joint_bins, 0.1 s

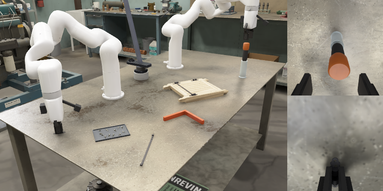R joints 29 -59 -103 128 -70 62 -83, 159 -765 28, 0 0 -100, 79 -62 0, 9. L joints 106 -59 -75 100 -56 97 -148, 556 384 271, 0 0 -100, -2 -100 0, 62. Camera 1088 -1303 596, -58 71 -39, 78 62 -3

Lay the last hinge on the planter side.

128 130 132 130 131 129 130 0 128 128 128 128 128 128 128 177
